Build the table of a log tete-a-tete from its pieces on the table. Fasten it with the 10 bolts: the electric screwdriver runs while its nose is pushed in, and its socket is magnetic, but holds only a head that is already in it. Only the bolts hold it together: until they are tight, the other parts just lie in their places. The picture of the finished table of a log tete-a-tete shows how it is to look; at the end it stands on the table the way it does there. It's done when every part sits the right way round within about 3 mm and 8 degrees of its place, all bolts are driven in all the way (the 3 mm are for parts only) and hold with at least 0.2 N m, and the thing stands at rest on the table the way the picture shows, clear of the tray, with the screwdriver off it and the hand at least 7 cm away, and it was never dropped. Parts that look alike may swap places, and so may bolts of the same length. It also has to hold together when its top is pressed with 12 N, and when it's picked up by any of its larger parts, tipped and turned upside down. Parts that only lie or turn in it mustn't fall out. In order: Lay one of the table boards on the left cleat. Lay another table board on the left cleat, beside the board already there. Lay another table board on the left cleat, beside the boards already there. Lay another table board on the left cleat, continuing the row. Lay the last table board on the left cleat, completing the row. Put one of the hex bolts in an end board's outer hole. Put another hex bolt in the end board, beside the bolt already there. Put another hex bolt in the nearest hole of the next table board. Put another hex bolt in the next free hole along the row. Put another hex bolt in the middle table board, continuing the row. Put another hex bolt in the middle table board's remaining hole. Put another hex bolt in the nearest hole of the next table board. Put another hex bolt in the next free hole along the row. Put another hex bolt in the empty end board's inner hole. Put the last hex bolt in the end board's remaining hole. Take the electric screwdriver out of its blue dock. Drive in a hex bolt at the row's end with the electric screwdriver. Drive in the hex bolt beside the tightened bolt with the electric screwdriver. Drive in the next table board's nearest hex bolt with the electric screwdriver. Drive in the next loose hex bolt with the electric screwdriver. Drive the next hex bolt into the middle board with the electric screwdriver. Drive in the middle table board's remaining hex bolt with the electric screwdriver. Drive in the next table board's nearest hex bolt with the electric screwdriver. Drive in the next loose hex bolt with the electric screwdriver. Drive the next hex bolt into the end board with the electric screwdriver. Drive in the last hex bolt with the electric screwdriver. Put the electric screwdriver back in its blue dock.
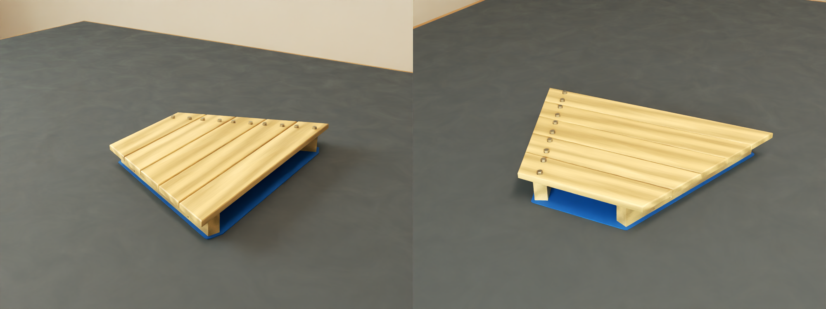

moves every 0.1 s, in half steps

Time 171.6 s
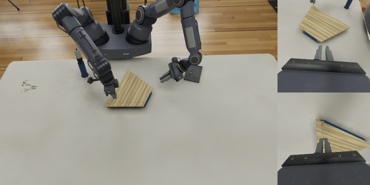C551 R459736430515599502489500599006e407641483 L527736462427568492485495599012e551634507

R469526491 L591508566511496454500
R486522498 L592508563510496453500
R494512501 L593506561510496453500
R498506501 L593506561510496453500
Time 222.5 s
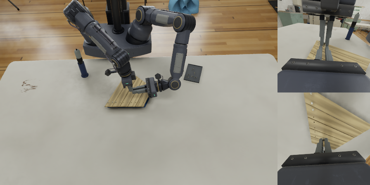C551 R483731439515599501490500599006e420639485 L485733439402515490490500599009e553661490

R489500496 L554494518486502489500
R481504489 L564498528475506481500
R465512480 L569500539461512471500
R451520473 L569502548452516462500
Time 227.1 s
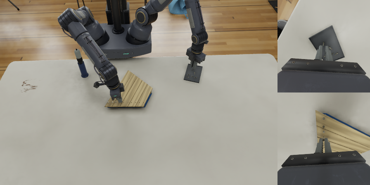C551 R468743429515599501489500599006e412647480 L579748498500600501563500423009e556623534

R496504502
R498502501
R498502501
hold
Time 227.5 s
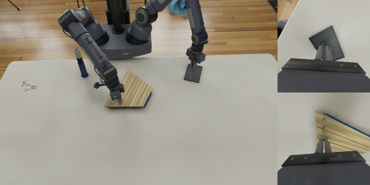C551 R467744429515599501490500599006e413647479 L579748498500600501563500423009e556623534

R498500501
hold
R498502501
hold
R498502501
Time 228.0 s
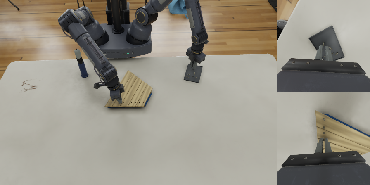C551 R467744429515599501490500599006e413647479 L579748498500600501563500423009e556623534

R498504501
R499508503
hold
R498498501
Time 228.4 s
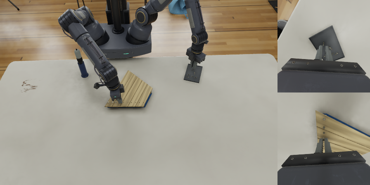C551 R467744429515599501490500599006e413648479 L579748498500600501563500423009e556623533

hold
hold
hold
hold
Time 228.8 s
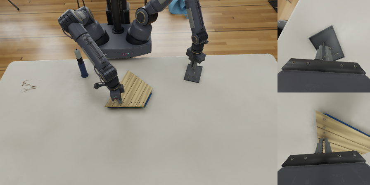C551 R467744429515599501490500599006e413648479 L579748498500600501563500423009e556623534

hold
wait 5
R499500503
R499502503
R499504503
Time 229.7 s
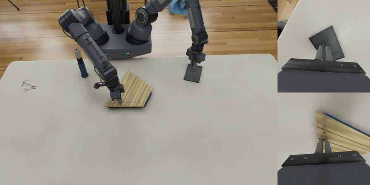C551 R468744429515599501490501599006e413647479 L579748498500600501563500423009e556623534

R498506501
hold
R498508501
hold
R498498501
hold
R499500503
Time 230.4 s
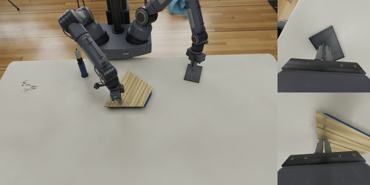C551 R468744429515599501490500599006e413648479 L579748498500600501563500423009e556623533

hold
hold
hold
hold
hold
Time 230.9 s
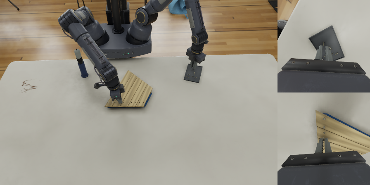C551 R468744429515599501490500599006e413648479 L579748498500600501563500423009e556623534

hold
hold
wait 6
R497496504
R497494504
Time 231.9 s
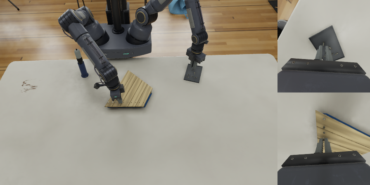C551 R468744429515599501489500599006e413647479 L579748498500600501563500423009e556623534

R499494503
hold
R499500503
hold
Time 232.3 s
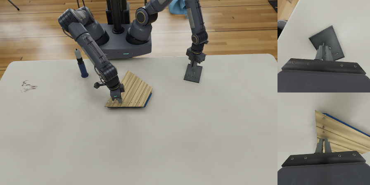C551 R468744429515599501489500599006e413647479 L579748498500600501563500423009e556623534

R498502501
hold
R498502501
R498502501
R498504501
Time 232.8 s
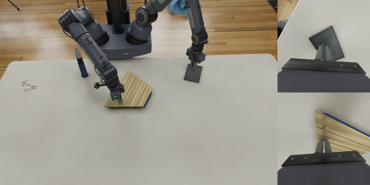C551 R468744429515599501490500599006e413647479 L579748498500600501563500423009e556623534

R498506501
R499506503
R499504503
hold
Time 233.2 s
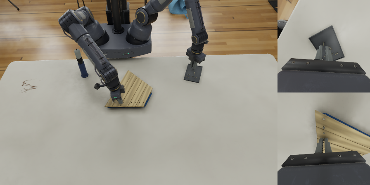C551 R468745429515599501490500599006e413648479 L579748498500600501563500423009e556623534

hold
hold
hold
hold
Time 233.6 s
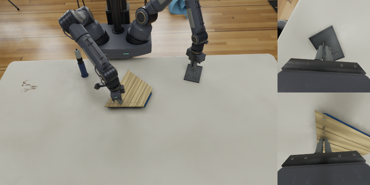C551 R468746429515599501490500599006e413648479 L579748498500600501563500423009e556623534

hold
hold
hold
hold
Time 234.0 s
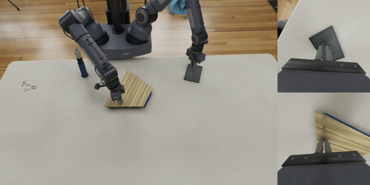C551 R468746429515599501490500599006e413648479 L579748498500600501563500423009e556623534

hold
hold
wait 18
L498502501
L496506502
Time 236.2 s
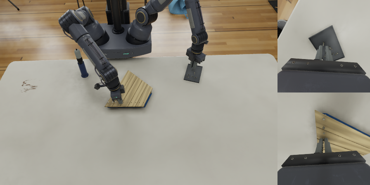C551 R468746429515599501490500599006e413648479 L579748498500600501563500423009e556623533

L496510502
L496510502
L498508501
L498508501
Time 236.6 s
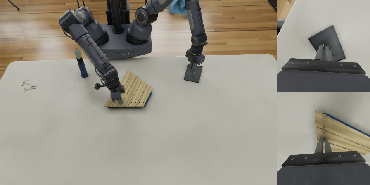C551 R468746429515599501490500599006e413648479 L578751497500600501563500423009e557624532

L498508501
L496508502
L497506504
L499506503
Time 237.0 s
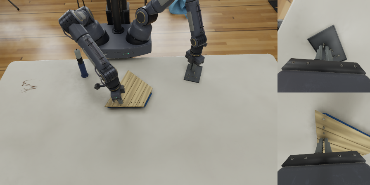C551 R468746429515599501490500599006e413648479 L578753498500600501563500423009e558626531

L498506501
L498504501
L498502501
L499502503
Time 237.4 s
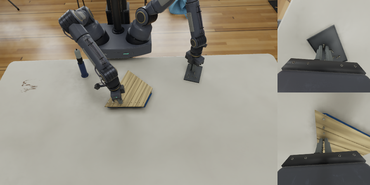C551 R468746429515599501490500599006e413648479 L578754497500600501563500423009e559626530

L499504503
L498504501
L498498501
hold
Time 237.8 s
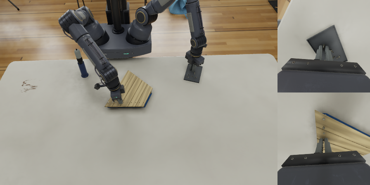C551 R468746429515599501490500599006e413648479 L578754498500600501563500423009e559627530

hold
hold
hold
hold
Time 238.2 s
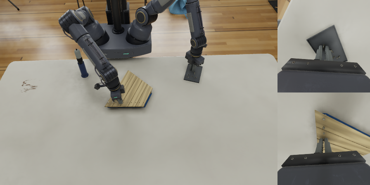C551 R468746429515599501490500599006e413648479 L578754497500600501563500423009e559627530

hold
hold
hold
R498498501500500500514 L499498503500500500491
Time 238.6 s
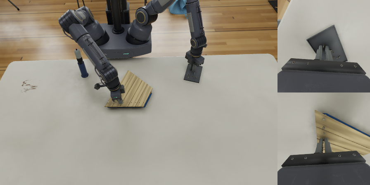C551 R468746429515599501490500599006e413648479 L578754497500600501563500423009e559627530

R498498501500500500504
L498498501
hold
hold
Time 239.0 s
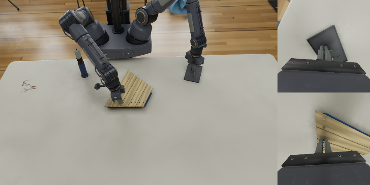C551 R468746429515599501490500599006e413648479 L578754497500600501563500423002e559627530

hold
hold
hold
L499494503
